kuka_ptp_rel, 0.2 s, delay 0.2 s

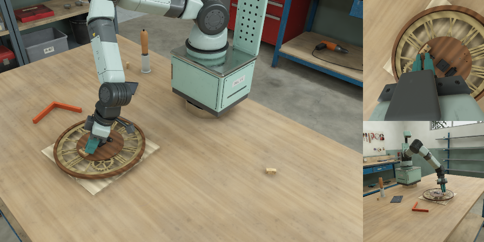R joints 31 69 47 109 -112 54 123, 527 -58 60, 36 -27 -89, -59 -81 0, 10. Camera 889 698 791, -57 -54 -62, -70 71 2

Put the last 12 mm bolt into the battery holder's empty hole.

PTP_REL {A1 4.43, A2 -3.01, A3 1.69, A4 4.08, A5 6.23, A6 -1.94, A7 -1.71}
GRIP(18.0)
